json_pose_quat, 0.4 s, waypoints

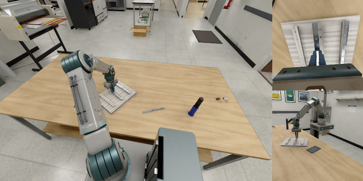R 256 -542 81, 0 1 -100, -53 -85 -1, 7. Base. Head -80 47. Camera -63 71 784, 12 -67 -73, -98 -17 0
{"arm": {"position": [0.256, -0.542, 0.081], "rotation": [0.003, -0.962, 0.275, 0.000], "gripper": 0.007}, "base": [0.000, 0.000, 0.000], "head": [-1.395, 0.816]}

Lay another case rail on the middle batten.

{"arm": {"position": [0.251, -0.547, 0.072], "gripper": 0.000}}
